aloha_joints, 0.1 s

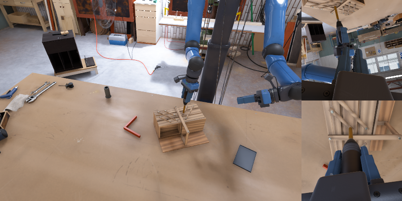R joints -9 18 89 -7 -104 -124, 557 -170 253, 9 -11 -99, 76 65 0, 33. L joints 7 37 57 63 -102 62, 631 91 359, -4 -88 -47, 88 -25 40, 10. Torso joints 841. Base. Camera 1379 -141 948, -72 -21 -67, -27 96 -1
[0.130, 0.644, 1.001, 1.093, -1.772, 1.082, 0.10, -0.151, 0.323, 1.557, -0.120, -1.808, -2.159, 0.35, 0.841, 0.000, 0.000, 0.000]

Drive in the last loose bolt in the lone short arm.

[0.130, 0.648, 0.995, 1.092, -1.770, 1.080, 0.11, -0.144, 0.320, 1.552, -0.111, -1.797, -2.161, 0.00, 0.841, 0.000, 0.000, 0.000]
